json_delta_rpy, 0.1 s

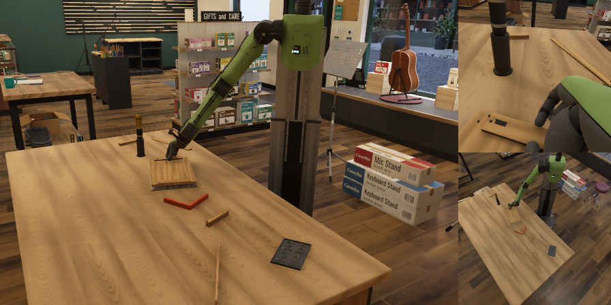R 211 -624 28, 21 -42 -88, -92 -40 -3, 12, tips 17 27 107, 18 64 108, 6 45 63, -10 43 56. Base. Camera 1997 10 750, -93 -16 -34, -18 98 1

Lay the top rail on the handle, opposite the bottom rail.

{"arm": {"position": {"x": 0.0, "y": -0.1, "z": -0.6}, "grip": 0.00, "index": {"index_x": 0.0, "index_y": 2.2, "index_z": 0.5}}}
